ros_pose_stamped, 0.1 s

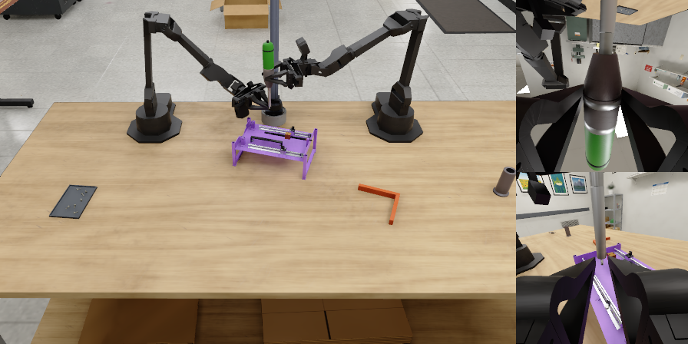R 174 -28 164, 67 73 -14, 73 -68 -2, 15. L 183 -31 290, 25 -97 1, 97 25 1, 36. Camera 1519 -42 956, -78 -1 -63, -1 100 -1
right_pose: {position: {x: 0.1740, y: -0.0280, z: 0.1643}, orientation: {x: -0.694, y: -0.296, z: -0.600, w: 0.267}}
right_gripper: {position: 0.0149}
left_pose: {position: {x: 0.1833, y: -0.0307, z: 0.2898}, orientation: {x: 0.434, y: 0.553, z: -0.435, w: 0.563}}
left_gripper: {position: 0.0364}

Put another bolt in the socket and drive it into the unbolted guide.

right_pose: {position: {x: 0.1655, y: -0.0375, z: 0.1657}, orientation: {x: -0.696, y: -0.293, z: -0.600, w: 0.265}}
left_pose: {position: {x: 0.1833, y: -0.0307, z: 0.2902}, orientation: {x: 0.434, y: 0.552, z: -0.435, w: 0.563}}
left_gripper: {position: 0.0261}
